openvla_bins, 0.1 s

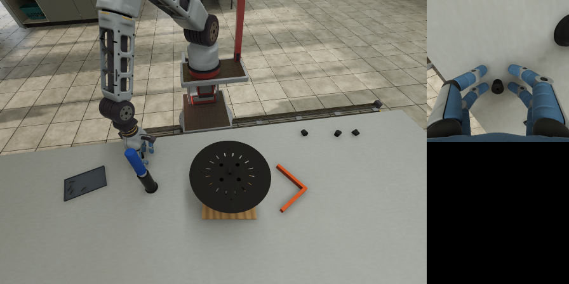R -283 56 794, 6 62 78, -22 77 -60, 36, tips 18 -26 147, 18 26 147, -18 26 147, -18 -26 146. Base. Camera 672, -3 -62 -78

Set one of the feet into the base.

128 128 128 128 128 128 73 128 128 128 128 128 128 128 128 128 128 128 128 128 128 128
